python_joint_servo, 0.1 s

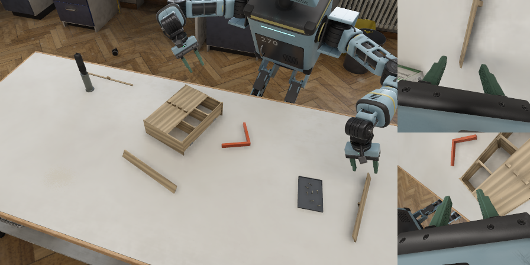R joints 122 52 -75 90 118 -83 -10, 549 -212 268, 0 58 -81, 79 -50 -35, 49. L joints 125 62 -106 76 71 -87 -160, 548 581 96, -3 43 -90, 7 -90 -43, 64. Torso joints 360. Base. Camera 1469 439 1107, -54 -38 -75, -56 83 -2
right.servo_j([2.137, 0.900, -1.304, 1.578, 2.063, -1.452, -0.179])
right.gripper.move(0.049)
left.servo_j([2.188, 1.082, -1.854, 1.330, 1.238, -1.523, -2.784])
left.gripper.move(0.064)
torso.move(0.360)
base.move(0.000, 0.000, 0.000)

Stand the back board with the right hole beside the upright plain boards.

right.servo_j([2.097, 0.938, -1.225, 1.613, 2.103, -1.452, -0.439])
right.gripper.move(0.046)
left.servo_j([2.194, 1.082, -1.853, 1.329, 1.238, -1.529, -2.788])
